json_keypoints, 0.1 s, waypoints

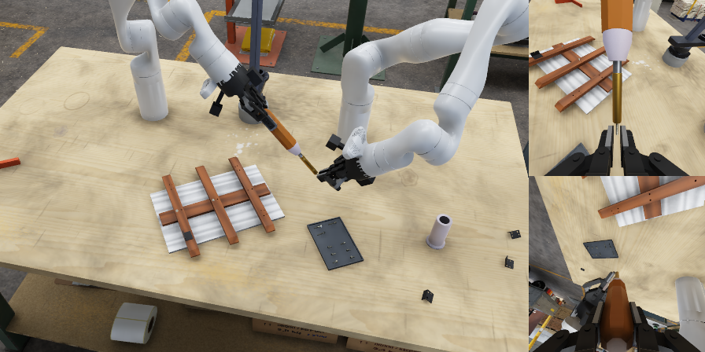R 354 122 282, 8 68 -73, -94 -20 -29, 30. L 379 281 149, -28 -65 -71, -96 26 14, 8. Camera 1254 307 1014, -69 -15 -71, -21 98 0
{"right": {"points": [343.6, 41.0, 370.3, 377.2, 127.1, 289.7, 329.9, 117.1, 275.1]}, "left": {"points": [412.3, 358.4, 234.6, 365.7, 284.3, 151.4, 392.4, 277.0, 147.6]}}

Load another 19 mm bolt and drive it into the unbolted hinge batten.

{"right": {"points": [342.5, 30.2, 384.6, 361.2, 108.5, 295.1, 342.5, 104.3, 289.7]}, "left": {"points": [423.1, 372.6, 253.9, 377.7, 299.2, 169.2, 405.6, 296.2, 161.8]}}
